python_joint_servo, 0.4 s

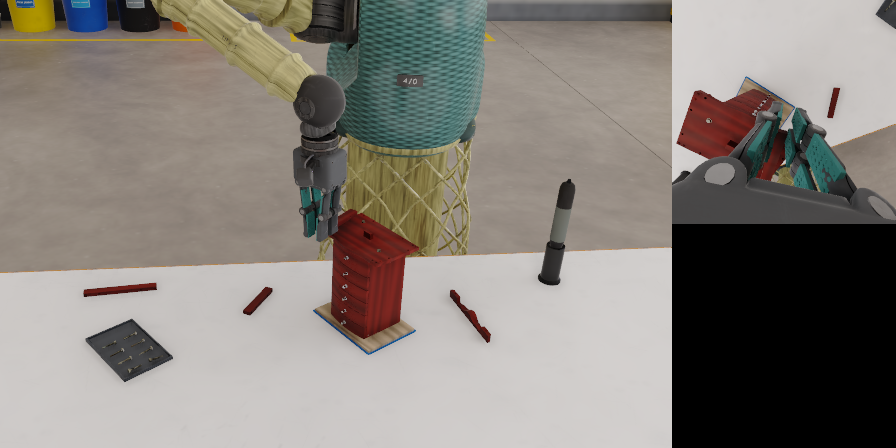R joints 119 41 52 113 -75 -64 94, 691 -166 221, 2 3 -100, -54 -84 -4, 15. Torso joints 667. Base. Camera 1823 -92 854, -87 -4 -49, -6 100 3
arm.servo_j([2.085, 0.720, 0.905, 1.964, -1.318, -1.117, 1.636])
arm.gripper.move(0.015)
torso.move(0.667)
base.move(0.000, 0.000, 0.000)

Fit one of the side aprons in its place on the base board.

arm.servo_j([2.051, 0.877, 0.952, 2.037, -1.397, -0.894, 1.561])
arm.gripper.move(0.000)
